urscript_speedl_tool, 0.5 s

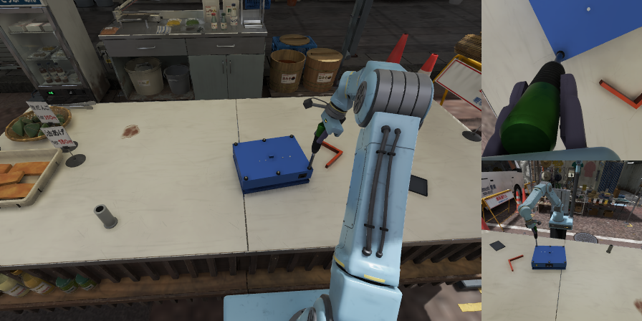R 276 525 642, -33 94 0, 2 1 100, 30. Base. Camera 780, 0 72 70, 100 0 0

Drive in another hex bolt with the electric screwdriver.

speedl(in_tool([0.008, -0.001, 0.006, 0.23, -0.01, -0.65]), a=5)
rq_move(255)
set_base([0.000, 0.000, 0.000])
